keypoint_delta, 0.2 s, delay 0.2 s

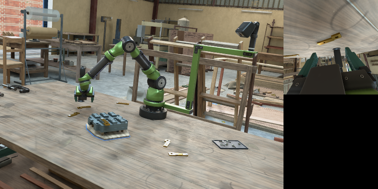R -306 475 1703, -11 67 73, -99 2 -17, 85. Camera 532, 2 23 97, 99 -10 0

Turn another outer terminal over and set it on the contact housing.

R526518494452469538452471486
